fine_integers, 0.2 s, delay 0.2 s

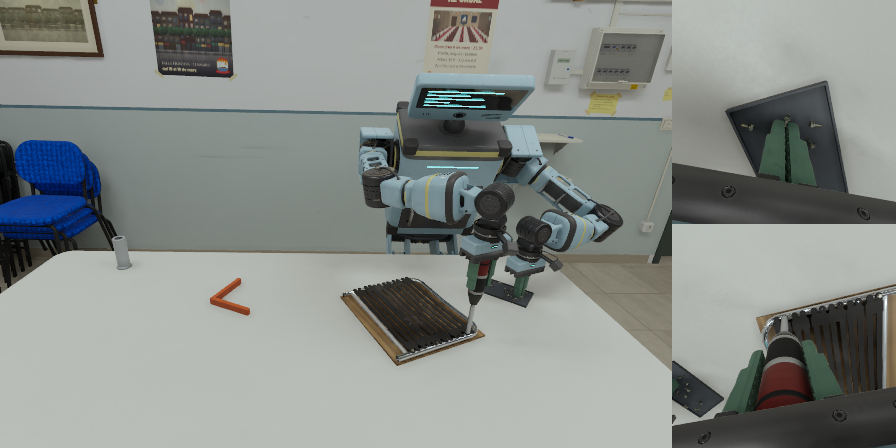R 609 -43 176, -1 0 -100, 39 -92 0, 37. L 398 184 17, 0 0 -100, 36 -93 0, 2. Base. Camera 1411 -408 654, -92 2 -38, 1 100 2
60930,-4254,17630,30755,6326,-127,3701,39827,18411,1656,-30853,-5828,17,191,0,0,0

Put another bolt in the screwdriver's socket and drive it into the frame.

60931,-4256,17730,30772,6317,-122,2687,39833,18418,1658,-30853,-5827,29,333,-4,-17,0
